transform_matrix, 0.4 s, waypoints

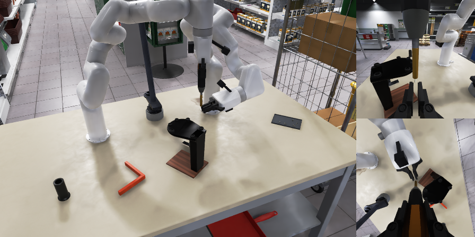R 354 122 405, 0 0 -100, 93 -36 0, 30. L 354 153 221, 0 -98 -19, -100 0 0, 8. Camera 1282 -328 856, -78 29 -55, 36 93 -3
right matrix: 0.363 0.932 -0.001 0.354 0.932 -0.363 0.002 0.122 0.002 -0.001 -1.000 0.405; gripper: 0.030
left matrix: 0.001 -1.000 -0.003 0.354 -0.185 0.003 -0.983 0.153 0.983 0.001 -0.185 0.221; gripper: 0.008

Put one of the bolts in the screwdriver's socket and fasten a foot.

right matrix: 0.644 0.765 0.004 0.402 0.765 -0.644 0.004 0.018 0.006 0.000 -1.000 0.397; gripper: 0.020
left matrix: 0.165 -0.986 -0.002 0.358 -0.496 -0.081 -0.864 0.292 0.852 0.143 -0.503 0.186; gripper: 0.009
